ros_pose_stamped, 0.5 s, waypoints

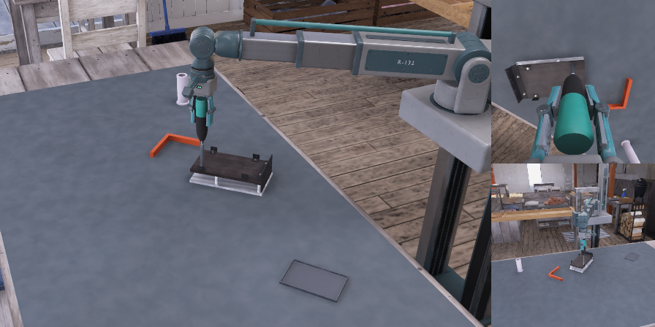R 711 -299 219, 3 1 -100, 71 -70 1, 34. Base. Camera 1311 1209 1097, -37 -76 -54, -90 43 2
pose: {position: {x: 0.7108, y: -0.2992, z: 0.2190}, orientation: {x: 0.923, y: 0.385, z: 0.017, w: 0.001}}
gripper: {position: 0.0342}
base: {forward: 0.0000, left: 0.0000, turn_left: 0.000}

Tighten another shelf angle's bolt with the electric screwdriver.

pose: {position: {x: 0.7120, y: -0.3016, z: 0.2171}, orientation: {x: 0.923, y: 0.385, z: 0.017, w: -0.002}}
gripper: {position: 0.0000}
base: {forward: 0.0000, left: 0.0001, turn_left: 0.000}
